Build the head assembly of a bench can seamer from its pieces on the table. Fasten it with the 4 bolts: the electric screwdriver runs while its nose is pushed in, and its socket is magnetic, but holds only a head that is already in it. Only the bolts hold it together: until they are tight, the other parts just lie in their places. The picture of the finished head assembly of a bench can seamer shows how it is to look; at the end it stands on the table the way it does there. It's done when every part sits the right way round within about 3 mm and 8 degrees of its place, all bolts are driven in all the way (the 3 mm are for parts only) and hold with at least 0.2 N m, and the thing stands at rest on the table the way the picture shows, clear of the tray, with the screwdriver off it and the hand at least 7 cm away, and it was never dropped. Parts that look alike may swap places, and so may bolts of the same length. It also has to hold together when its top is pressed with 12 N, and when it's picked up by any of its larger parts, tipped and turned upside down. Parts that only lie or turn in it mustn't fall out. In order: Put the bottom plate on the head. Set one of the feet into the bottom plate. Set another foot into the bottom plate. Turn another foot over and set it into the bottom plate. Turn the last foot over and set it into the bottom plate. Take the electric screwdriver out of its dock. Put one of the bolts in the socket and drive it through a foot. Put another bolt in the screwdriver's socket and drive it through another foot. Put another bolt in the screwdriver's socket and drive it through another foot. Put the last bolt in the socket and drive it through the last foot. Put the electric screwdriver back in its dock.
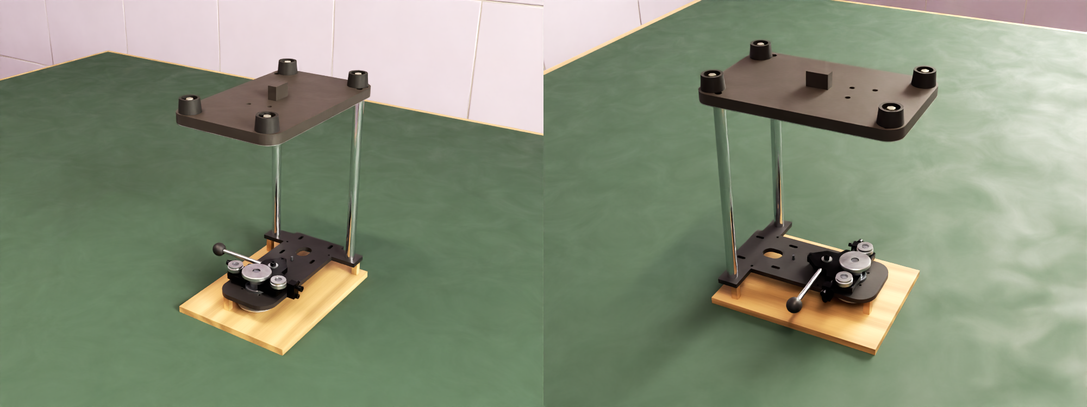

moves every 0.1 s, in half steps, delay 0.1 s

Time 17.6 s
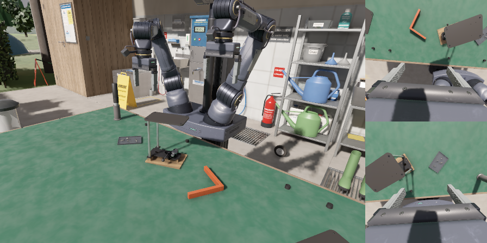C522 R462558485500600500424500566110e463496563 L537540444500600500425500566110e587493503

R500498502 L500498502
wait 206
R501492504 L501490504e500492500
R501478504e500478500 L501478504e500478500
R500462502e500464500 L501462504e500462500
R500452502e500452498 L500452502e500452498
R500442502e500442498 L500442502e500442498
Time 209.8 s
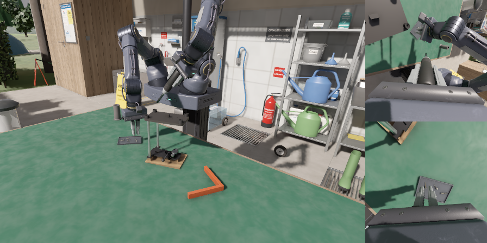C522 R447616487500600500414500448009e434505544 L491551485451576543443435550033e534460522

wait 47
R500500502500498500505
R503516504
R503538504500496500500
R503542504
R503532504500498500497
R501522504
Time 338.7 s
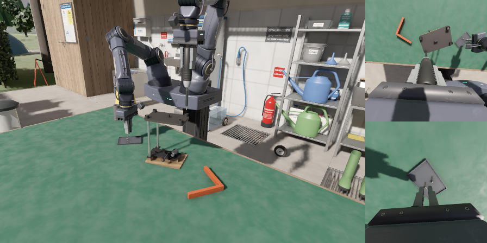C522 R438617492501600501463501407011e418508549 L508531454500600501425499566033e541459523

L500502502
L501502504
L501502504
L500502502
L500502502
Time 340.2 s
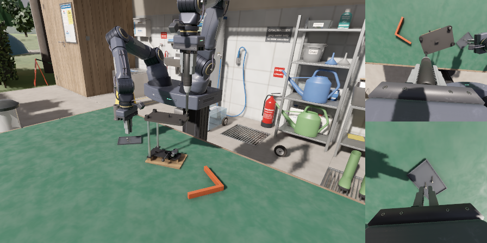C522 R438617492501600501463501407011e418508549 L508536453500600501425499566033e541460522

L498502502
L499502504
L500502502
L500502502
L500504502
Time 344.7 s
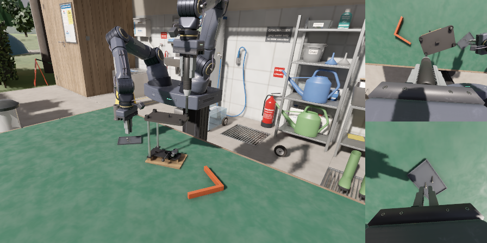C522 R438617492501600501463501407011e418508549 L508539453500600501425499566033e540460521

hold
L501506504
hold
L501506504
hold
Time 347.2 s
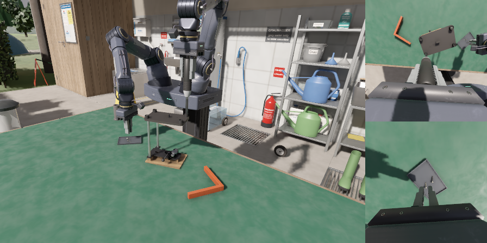C522 R438617492501600501463501407011e418508549 L508540453500600502425499566033e540460521

hold
hold
hold
hold
hold
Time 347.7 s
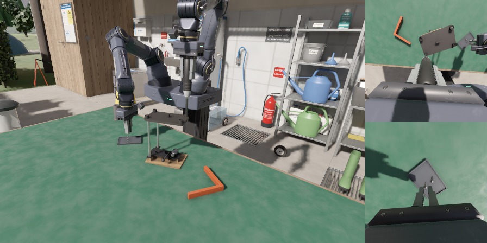C522 R438617492501600501463501407011e418508549 L508540453500600502425499566033e540460520

L501508504
hold
hold
hold
hold
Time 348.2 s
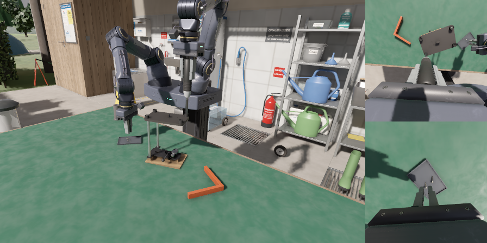C522 R438617492501600501463501407011e418508549 L508540453500600501425499566033e540460521

hold
hold
hold
L500508502
hold
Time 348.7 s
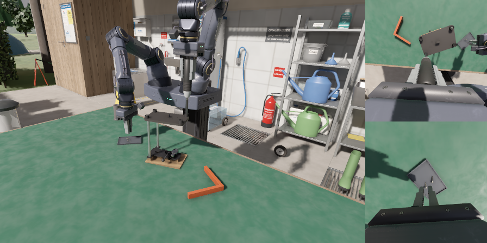C522 R438617492501600501463501407011e418508549 L508540453500600501424499565033e540460521

L500506502
hold
hold
L498508502
hold
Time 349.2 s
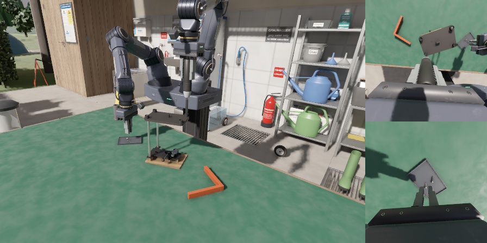C522 R438617492501600501463501407011e418508549 L508541453500600502425499566033e540460520

hold
L500506502
hold
hold
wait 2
Le513504493
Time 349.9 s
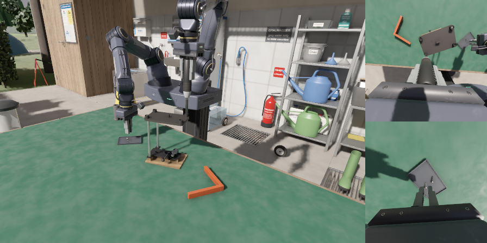C522 R438617492501600501463501407011e418508549 L508541453500600502425499566033e539460520

hold
L501504504
L500494502
L500482502
L500468502
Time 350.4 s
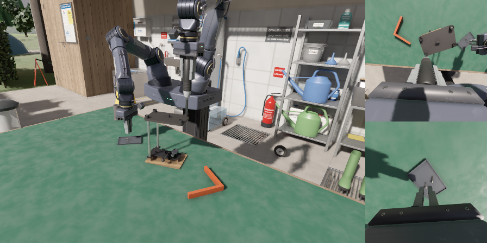C522 R438617492501600501463501407011e418508549 L508540453500600502425499566033e541461520

L501460504
L499470506
hold
L500496502
hold
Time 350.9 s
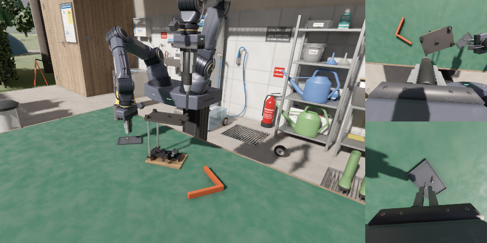C522 R438617492501600501463501407011e418508549 L508534453500600501425499566033e542460521

hold
hold
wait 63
R501510504500502500500
R501530504500506500500
R501540504498508500500
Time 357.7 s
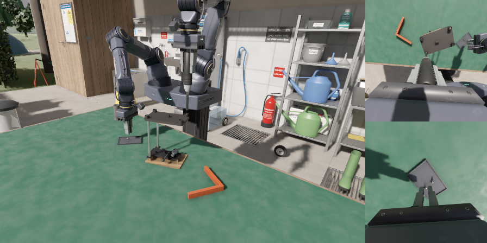C522 R438618493501600501462501407011e418508549 L508535453500600501425499566033e542460521

R500534502498508500500
R501524504
R498520502
R498514502
hold
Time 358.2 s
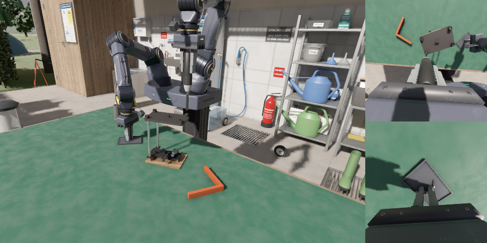C522 R438626493501600500458501409011e419513546 L508535453500600501425499566033e542460521

R500502502500500500489
hold
hold
hold
hold
hold
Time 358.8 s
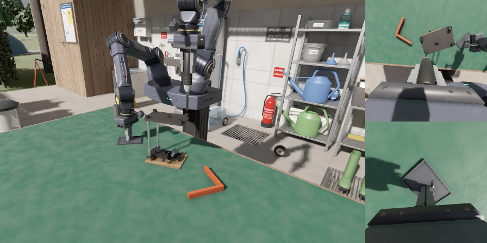C522 R438626492500600500458500409001e419514546 L508535452500600501425499566033e542460521

hold
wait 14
R501498506502502500500
R502482510504512497500
R502466512509526494500
R501462514514542491500
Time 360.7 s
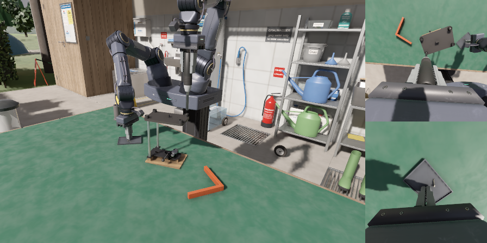C522 R438624493502600502453502412002e419513547 L508535453500600501425499566033e542460521

R501468516518556488500
R502472518520562486500
R502474520521562485500
R501476522521562485500
R501478522521564485500 L497494507
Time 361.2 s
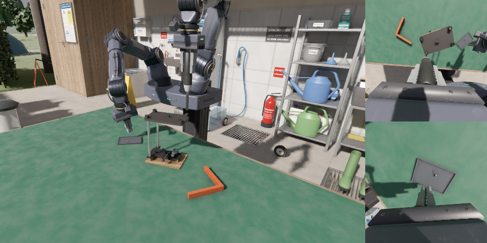C522 R438617497517597514418522448002e415511549 L508535453500600501425499566033e542460521

R499480523521562485500 L481484518503500504500
R499480523521562485500 L462476532506500509500
R499480523521562485500 L440486553511500514500
R501482522522562487500 L423502571516500517500
R499484523522564487500 L414512579519500521500
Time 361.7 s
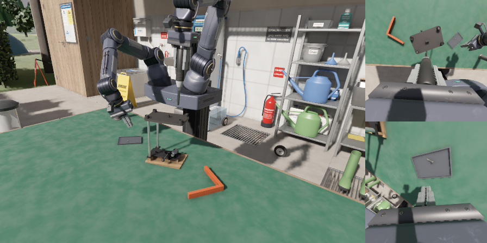C522 R438612502538591517408538505002e409510553 L499532460493600507425490566033e543460522

R497484523520564486500 L412516579519500523500
R497486523520562486500 L414522577519500523500
R497486523520562486500 L412528577519500521500
R497486523521562485500 L414534577519500523500
R495488524520562486500 L419538572519500523500
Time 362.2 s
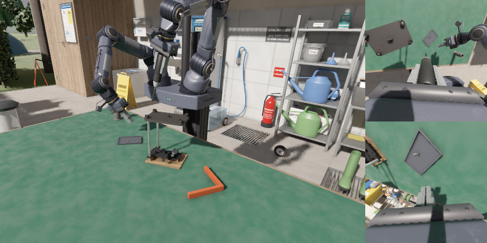C522 R438608508556583506432542560002e402507561 L476539480475594523429466562033e541460522

R497488523521564485500e468488541 L424548569519500523500
R496488521521564485500 L429560564519500521500
R496488519520562486500 L443570553517500521500
R494488520520560486500 L455574540517500521500
R494488520521562485500 L472566524514498518500
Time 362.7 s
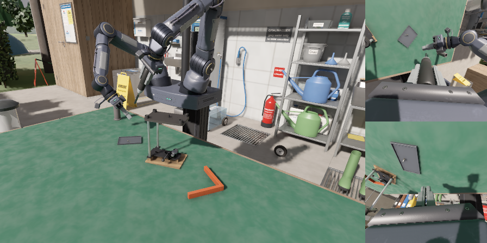C522 R437605513564576486482532593002e395503571 L458555496458582538438443555033e535462515

R494486520522562487500 L486550511509498512500
R494486520522564487500 L497530505506500507500
R496486519520562486500
R495484517520560486500
R497480515518556488500
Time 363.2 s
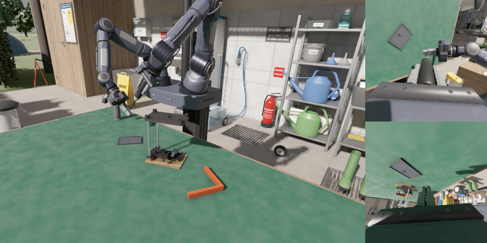C522 R435602517559572465539512591002e391497582 L455564498452576543443436550033e530466507

R500478510514546491500
R503478505511534494500
R505486503505518497500
hold
hold
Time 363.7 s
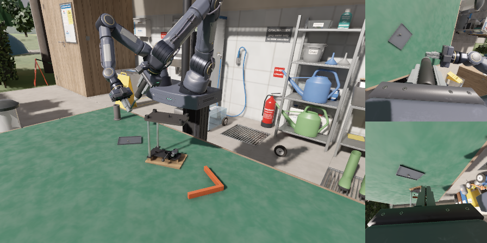C522 R435598519551573455566500575002e392491588 L455564498452577543443436551033e530466507

R500498500
hold
R500498502500500500500
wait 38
R502498500
R502494491
R503488483
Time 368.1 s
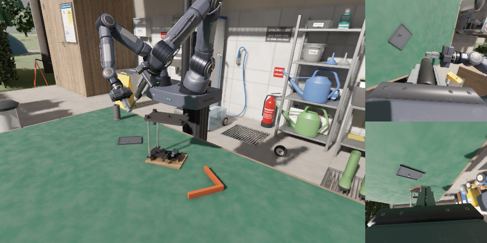C522 R435598519551573455566500575002e392491588 L455564498452577543442436551033e530466507

R503486483
R504488489
R504490497
R504492499
R504492499
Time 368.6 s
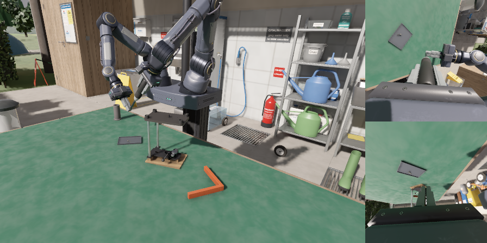C522 R436595515551573455566500575002e394489586 L455564498452577543442436551033e530466507

R504492499
hold
hold
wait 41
R506492499
R507488496
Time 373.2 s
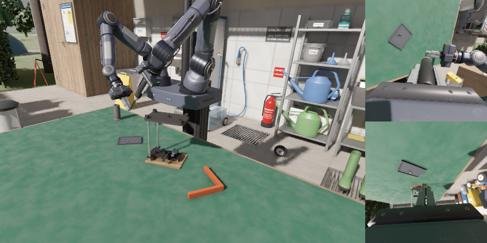C522 R436594515551574455566500575002e395488586 L455564497452576543443435550033e530466508

R507490496
hold
hold
hold
R502496502
R501498504
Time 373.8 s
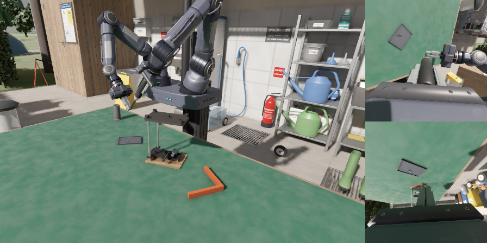C522 R436594515551574455566500575001e396487586 L455563497452576543443435550033e530466508

hold
R502498502
hold
hold
hold
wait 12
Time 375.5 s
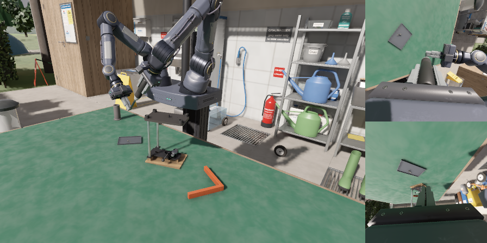C522 R436594515551573455566500575001e395488586 L455564498452576543443435550033e530466507

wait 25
R502498502500500498515
R502498502500500498510
hold
hold
hold
R497500505
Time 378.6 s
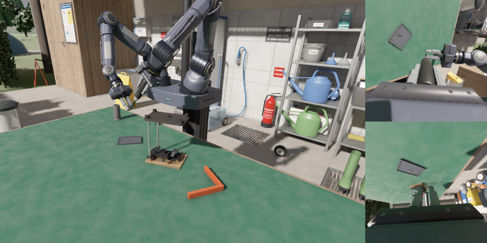C522 R436594515552573455566500575014e395488586 L455564498452577543442436551033e530466507

R493500507
R490494510
R490490510
R493492507
hold
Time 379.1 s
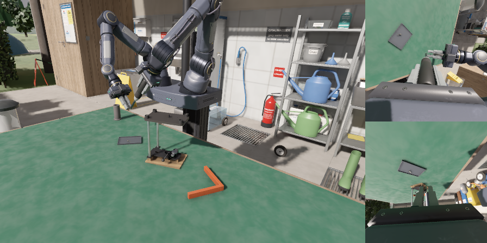C522 R434593516552573455566500575011e395487588 L455564498452577543442436551033e530466507

R500498502
hold
hold
hold
hold
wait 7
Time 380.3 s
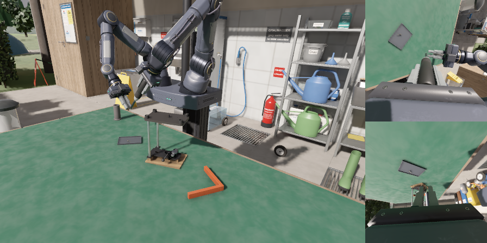C522 R434593517552573455566500575011e395487588 L455564498452577543442436551033e530466507

hold
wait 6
R500498500498496502503 L504492497498500500500
R497494495493482506500 L514476487495500495500
R498492490488466509500 L523458475489500488500
R503496485484450510500 L529444463484500481500
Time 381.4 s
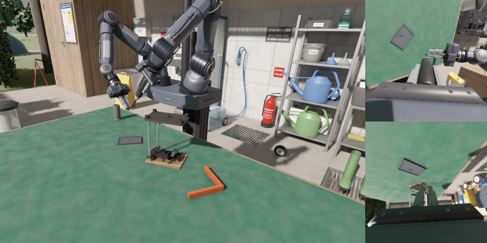C522 R433592516554573457559504581011e395487588 L456561496454579541441439552033e531465509

R509504482480440512503 L530438455479500478500
R510510481478436513503 L530436449477500476500
R512510481478436513503 L530434449476500474500
R512510481479438515495 L530434449476500474500
R513510483477436515500 L528430447476500474500
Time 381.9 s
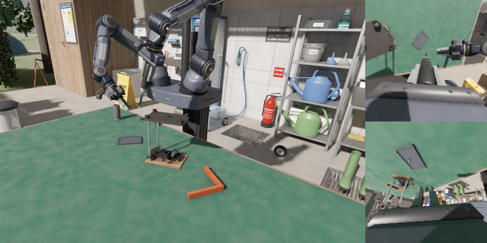C522 R436594511564573476508524597014e396493579 L464546483473593524430464562033e534461517

R509512484478438513500 L530432447476500474500
R507512482478438513500 L529436445476500474500
R509512482479436515500 L528444445479500476500
R509510482479436515500 L525456452482500481500
R509512482479436515500 L521478463487500486500
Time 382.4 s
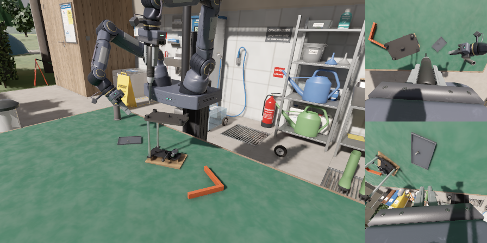C522 R438597506562578498453539579008e399500568 L472530469495600505425493566033e532460519

R509514482478436513500 L516496476492500491500
R507514482478436513500 L508502490
R506514480476436513500
R506514480477436515500 L500496502
R506516480479436515500 L499496504498500500500
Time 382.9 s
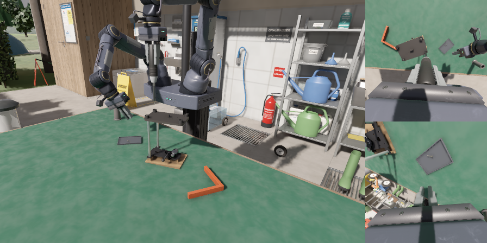C522 R439601501551585513418543537008e406506558 L474529464500600500425500566033e530461518

R504516481479438515500
R504516481479438515500
R504518481479438515500
R502518479478438513500
R502518479478436513500
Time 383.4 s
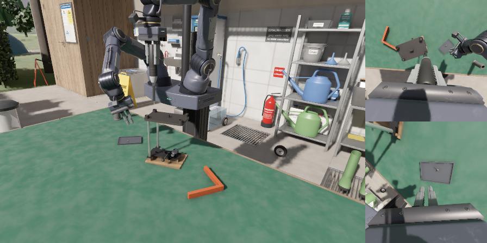C522 R440606495528594518410532472008e414509551 L474529464500600499425500566033e531460518

R502518479476436513500e518508488
R502518481477438515500
R500520482479436515500
R500520482478438513500 L500496502
R501526485480444512500
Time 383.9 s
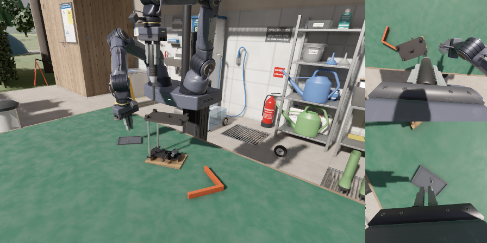C522 R440611489508599509439512422008e419510547 L474529464500600499425500566033e531461518

R502528489484458510500
R503528493489474506500
R500516498495488503500
hold
hold
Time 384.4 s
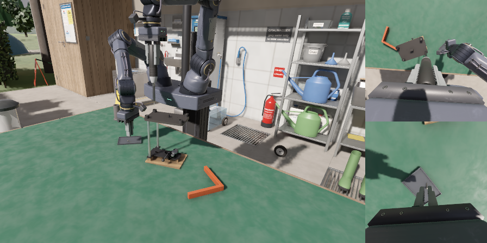C522 R440617486500600500462501408008e421512546 L474529464500600499425500566033e531461518

hold
hold
hold
hold
hold
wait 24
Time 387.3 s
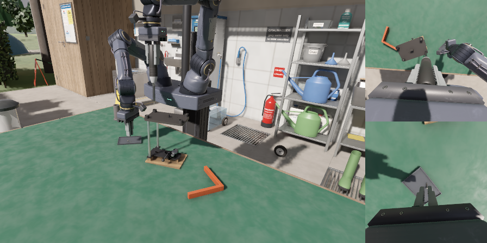C522 R440617486500600500462500408008e421511546 L474529464500600499425500566033e531461518

hold
hold
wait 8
L501498504
L501502504
L501504504
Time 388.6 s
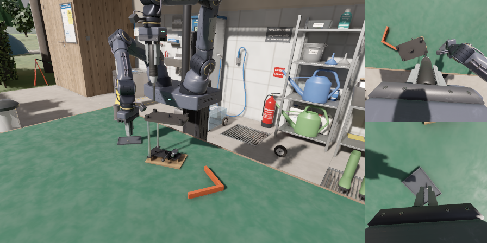C522 R440617486500600500462500408008e421511546 L474530464500600499425500566033e531461518

L499504504
L499502504
L501502504
L501504504
L501504504
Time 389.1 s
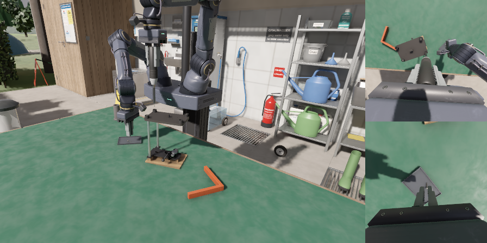C522 R440617486500600500462500408008e421511546 L474531464500600499425500566033e531461518

L501502504
L501502504
L501502504
L501504504
L499504504
